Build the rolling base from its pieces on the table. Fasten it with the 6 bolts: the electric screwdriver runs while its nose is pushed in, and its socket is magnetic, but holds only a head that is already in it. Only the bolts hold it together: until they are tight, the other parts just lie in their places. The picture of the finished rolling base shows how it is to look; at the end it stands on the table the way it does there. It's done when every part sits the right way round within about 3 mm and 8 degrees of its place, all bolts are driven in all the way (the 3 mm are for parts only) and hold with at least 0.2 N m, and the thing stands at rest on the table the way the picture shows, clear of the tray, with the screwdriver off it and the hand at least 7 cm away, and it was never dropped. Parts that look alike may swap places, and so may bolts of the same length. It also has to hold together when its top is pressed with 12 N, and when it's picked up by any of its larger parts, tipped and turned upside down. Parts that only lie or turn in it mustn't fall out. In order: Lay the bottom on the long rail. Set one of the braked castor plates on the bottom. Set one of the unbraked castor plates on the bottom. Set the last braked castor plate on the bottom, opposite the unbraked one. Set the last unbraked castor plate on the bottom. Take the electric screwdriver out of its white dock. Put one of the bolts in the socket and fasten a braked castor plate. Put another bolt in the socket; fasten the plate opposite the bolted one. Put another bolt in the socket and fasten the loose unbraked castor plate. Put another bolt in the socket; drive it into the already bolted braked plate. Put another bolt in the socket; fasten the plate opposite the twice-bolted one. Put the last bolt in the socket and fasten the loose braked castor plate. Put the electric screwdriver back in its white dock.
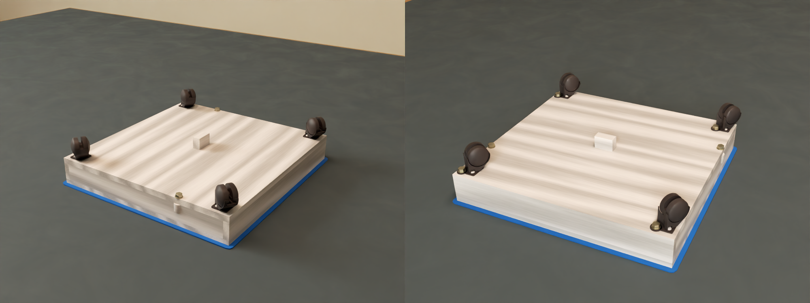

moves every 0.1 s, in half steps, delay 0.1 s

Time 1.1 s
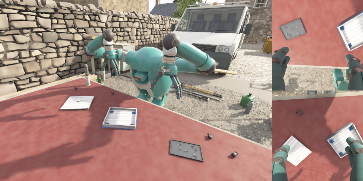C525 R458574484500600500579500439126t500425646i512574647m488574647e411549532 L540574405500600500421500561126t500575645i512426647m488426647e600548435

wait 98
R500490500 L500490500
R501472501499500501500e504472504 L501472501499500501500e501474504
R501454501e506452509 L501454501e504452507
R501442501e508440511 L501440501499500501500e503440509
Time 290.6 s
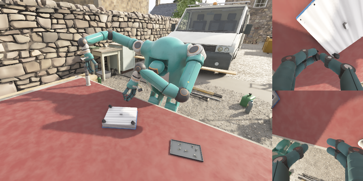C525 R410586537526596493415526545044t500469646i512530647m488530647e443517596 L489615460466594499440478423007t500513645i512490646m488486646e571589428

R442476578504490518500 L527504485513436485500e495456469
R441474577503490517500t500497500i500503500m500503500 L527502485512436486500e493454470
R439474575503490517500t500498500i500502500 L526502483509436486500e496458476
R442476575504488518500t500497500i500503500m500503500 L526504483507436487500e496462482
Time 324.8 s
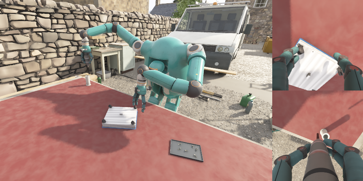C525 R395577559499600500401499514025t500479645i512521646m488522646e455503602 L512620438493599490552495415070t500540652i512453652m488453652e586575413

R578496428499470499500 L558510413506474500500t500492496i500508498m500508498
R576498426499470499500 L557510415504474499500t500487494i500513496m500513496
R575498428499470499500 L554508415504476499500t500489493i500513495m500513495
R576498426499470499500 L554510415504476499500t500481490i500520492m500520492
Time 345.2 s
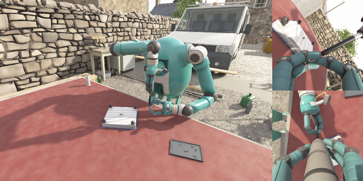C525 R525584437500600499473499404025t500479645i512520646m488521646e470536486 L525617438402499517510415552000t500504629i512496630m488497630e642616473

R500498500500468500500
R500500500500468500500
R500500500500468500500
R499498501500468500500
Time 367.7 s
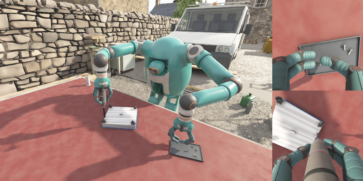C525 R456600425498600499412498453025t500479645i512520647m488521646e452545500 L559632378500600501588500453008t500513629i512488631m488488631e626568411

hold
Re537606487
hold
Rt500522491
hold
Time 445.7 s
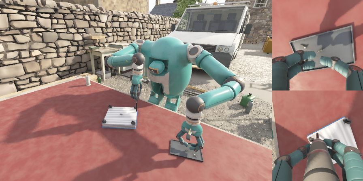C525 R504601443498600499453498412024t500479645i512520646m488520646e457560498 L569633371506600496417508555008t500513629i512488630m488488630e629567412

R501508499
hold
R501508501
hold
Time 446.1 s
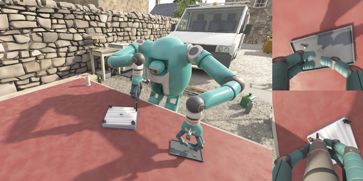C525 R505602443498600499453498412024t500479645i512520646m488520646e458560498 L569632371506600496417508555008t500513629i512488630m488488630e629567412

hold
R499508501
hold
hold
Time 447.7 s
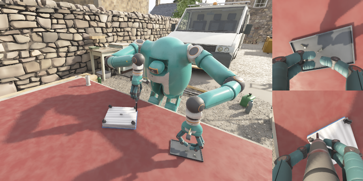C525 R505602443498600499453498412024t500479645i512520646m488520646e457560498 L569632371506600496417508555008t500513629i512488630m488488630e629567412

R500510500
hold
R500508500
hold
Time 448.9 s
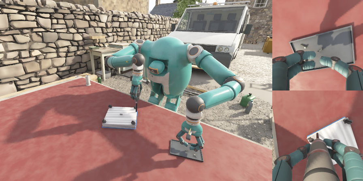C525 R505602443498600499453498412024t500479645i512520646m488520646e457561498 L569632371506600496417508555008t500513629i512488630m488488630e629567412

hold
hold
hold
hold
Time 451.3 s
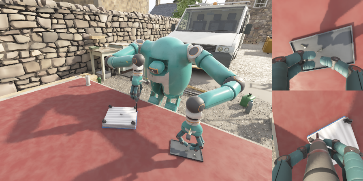C525 R505602443498600499449498414024t500479645i512520646m488520646e457559498 L569633371506600496417508555008t500513629i512488630m488488630e629567411

R500500500e497484500
R501498499500498500500e494478500
R501496499500494500500e494478500
R500494500e494480500
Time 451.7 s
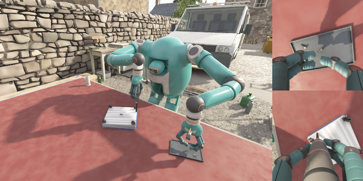C525 R505602443498600499447498415024t500479645i512521646m488520646e456555498 L569632371506600496417508555008t500513629i512488630m488488630e629567412

R500492500
R500488500
R500488500
R500490500
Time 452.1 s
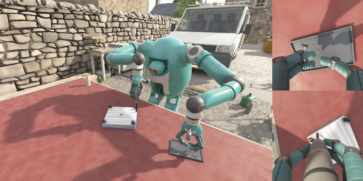C525 R505600443498600499448498415024t500479645i512521646m488520646e456553498 L569632371506600496417508555008t500513629i512488630m488488630e629567412

R500492500 L500502500
hold
hold
hold
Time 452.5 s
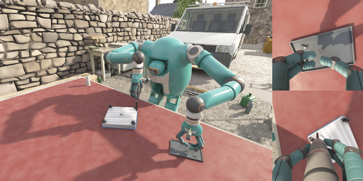C525 R505599443498600499448498415024t500479645i512521646m488520646e456553498 L569633371506600496417508555008t500513629i512488630m488488630e629567412

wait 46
L500502500
L500510500500498500500
L500518500500496500500
L500520500500496500500
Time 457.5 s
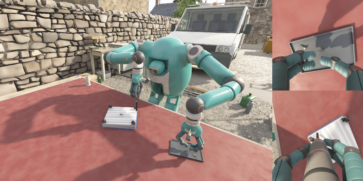C525 R505599443498600499448498415024t500479645i512521646m488520646e456553498 L569635370506600496416508554008t500513629i512488630m488488630e628568412

L500518500500496500500
L500514500
L500512500
Rt500522490 L500508500
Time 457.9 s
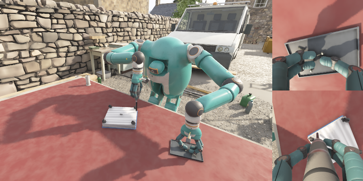C525 R505599443498600499448498415024t500479645i512521646m488520646e456553498 L569638370506600496415507553008t500513629i512488630m488488630e628570412

L500506500
hold
Lt500495500i500505500m500505500
Lt500495501
hold
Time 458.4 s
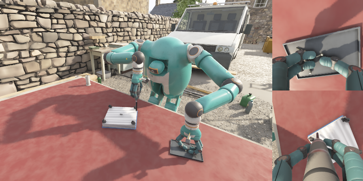C525 R505599443498600499448498415024t500479645i512521646m488520646e456553498 L568638370506600496415507553001t500510628i512491630m488491631e628570412

Lt500497501i500505500m500505500
Lt500497501
Lt500499499i500502499m500502499
L500496500t500495497i500505497m500505497
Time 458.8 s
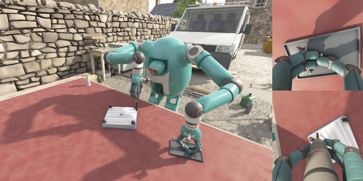C525 R505599443498600499448498415024t500479645i512521646m488520646e456553498 L568638370506600496415507553000t500506629i512495630m488495631e628570412

hold
L500502500t500497499i500503499m500503499
Lt500498499
L500502500
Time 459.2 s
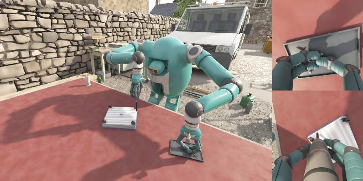C525 R505599443498600499448498415024t500479645i512521646m488520646e456553498 L568638370506600496415508553000t500505628i512496629m488496630e628570412

Lt500499500i500501500m500501500e500476492
L500496500
L501492499
L500484500t500498499i500502499
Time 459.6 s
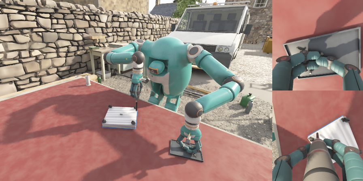C525 R505599443498600499448498415024t500479645i512521646m488520646e456553498 L569638370506600496415508553000t500506629i512496630m488496630e628566411

L500474500
L500472500m500502499
L500478500
L500488500
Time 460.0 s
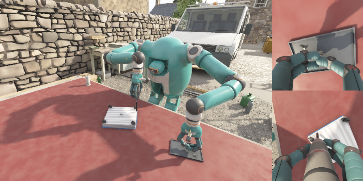C525 R505599443498600499448498415024t500479645i512521646m488520646e456553498 L569633370506600496415508553000t500505629i512496630m488496630e629564410

hold
L500498500
hold
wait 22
R504486499500496500500 L499498504500500503500
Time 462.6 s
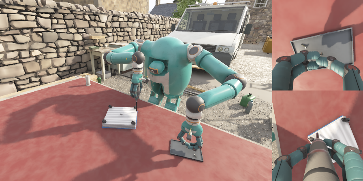C525 R505599443498600499448498415024t500479645i512521646m488520646e456553498 L569632370506600496415508553000t500505629i512496630m488496630e629564410

R513466496500490500500e503460489 L494496511501502507500
R527444491500474500500e512436480 L488494522504502516500
R548432484500454500500 L482492539505504528500
R567426480500440500500 L474488556506506541500
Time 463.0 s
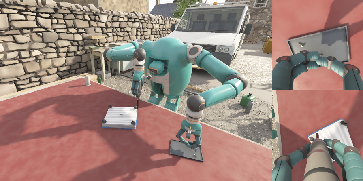C525 R509591441498600499461498408024t500479645i512521646m488520646e459543494 L566631374498600498416499554000t500505629i512496630m488496630e634563412

R571426479500434500500e550432463 L465488573509506550500
R560442481499444499500e543436472 L458484580510506557500
R536478488499466499500 L455482585509508561500
R516502496500484500500 L453482587507508562500
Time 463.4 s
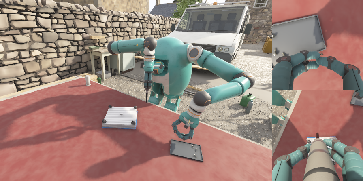C525 R523578437500600498503498400024t500479645i512521646m488520646e468533487 L557628390461592504425466557000t500505629i512496630m488496630e649563420

R503504500500496500500 L453482587507506562500
L453482584507506562500i500502499
R500498500 L453486587507506562500t500497498i500503499m500502499
L453486587507506562500m500503499
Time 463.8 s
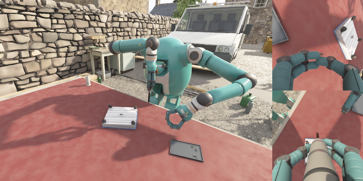C525 R523579437500600498507498400024t500479645i512521646m488520646e468533487 L546623409425565511452434557000t500505629i512496630m488496630e659573432

L453486587506504564500t500496497m500503498
L452488585505504562500t500496498i500503498
L452488585506504561500m500503498
L452488574505502554500t500496497i500504498m500504498
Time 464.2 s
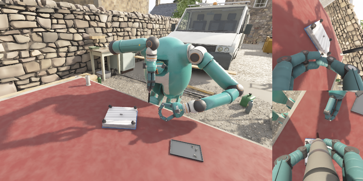C525 R524579437500600498506498400024t500479645i512521646m488520646e468533487 L534619430403518517493416554000t500505628i512497630m488497630e656600455

L454492553502500537500
L460496530500502520500t500495497
L469498516500502508500
L481500507
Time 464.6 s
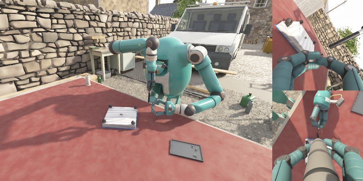C525 R523579437500600498506498400024t500479645i512521646m488520646e468533487 L525617438402500517510416553000t500504628i512497630m488497630e647612466

L491500503
hold
hold
hold
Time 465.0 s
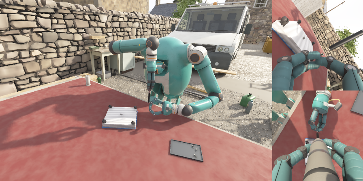C525 R523579437500600498506498400024t500479645i512521646m488520646e468533487 L524617438402500517509416553000t500504629i512497630m488497630e646612466

Li500504497
Lt500494496
Lm500504497
hold
hold
Li500505497
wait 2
Rm500485494
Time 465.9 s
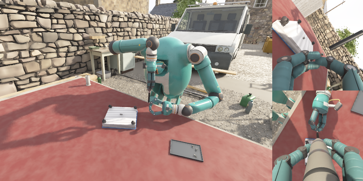C525 R523579437500600498506498400024t500479645i512521646m488520646e468533487 L524617438402500517509416553000t500504628i512497630m488497629e646612466

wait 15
R506504500500506500500
R510512499500514500500
R508516500500518500500
R504514501500518500500
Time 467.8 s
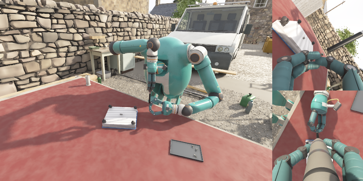C525 R525582437499600498496498400024t500479645i512521646m488520646e469535486 L524617438402500517509416553000t500504628i512497630m488497629e646612466

R501510501500518500500 L500498500
R500506500500518500500
R501502501500518500500
R500502503500518500500
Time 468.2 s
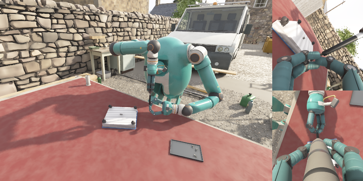C525 R525584437499600498484498401024t500479645i512521646m488520646e469536486 L524617438402500517509416553000t500504628i512497630m488497629e646612466

R500500503500518500500 Lm500504498
R499500501500520500500 Lt500495497
R499498499500520500500
R500498497500522500500 Li500504498
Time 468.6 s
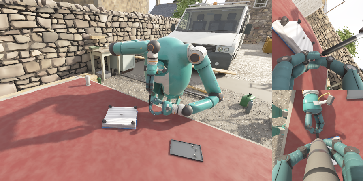C525 R525584437499600498470498404024t500479645i512521646m488520646e469536486 L524617438402500517509416553000t500504628i512497630m488497630e646612466

R501498499500522500500 Lt500496497
R501500499500522500500 Lm500503498
R503498500500524500500
R504498501500524500500
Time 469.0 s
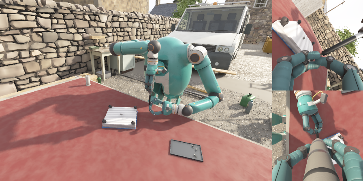C525 R525584437498600498454498411024t500479645i512521646m488520646e470536486 L524617438402500517509416553000t500504629i512497630m488497630e646612466

R503498503499520499500 Lm500504498
R501500501499514499500
R499500501501502499500
R499498501501488499500
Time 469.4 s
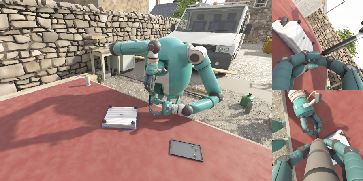C525 R525584437498600499446498416024t500479645i512521646m488520646e470536486 L524617438402500518510416553000t500504629i512497630m488497630e646612466

R500496500500476500500
R500498500500470500500
R499498499500468500500
R499500499499468499500
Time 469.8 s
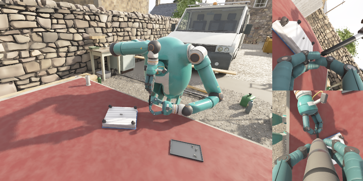C525 R525584437498600498464498407024t500479645i512521646m488520646e470536486 L524617438402500517509416553000t500504629i512497630m488497630e646612466

R500500500500468500500
R500500500500468500500
R500500500500466500500
R500500500501466499500
